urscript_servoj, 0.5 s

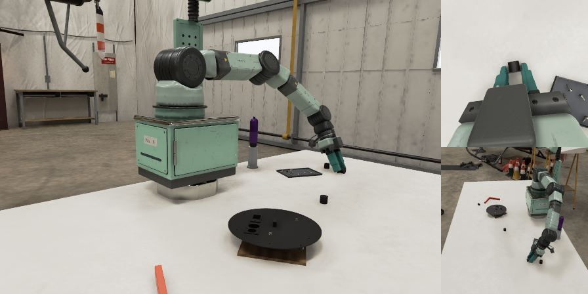R joints -94 82 -27 54 -2 44 90, 191 596 780, 48 1 -88, 3 -100 0, 30. Camera 806 -572 1091, -74 65 -19, 66 75 2
servoj([-1.6366, 1.4312, -0.4690, 0.9430, -0.0384, 0.7739, 1.5727])
rq_move(173)

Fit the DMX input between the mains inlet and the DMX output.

servoj([-1.5989, 1.2723, -0.4119, 1.1371, -0.0236, 0.7111, 1.4726])
rq_move(252)
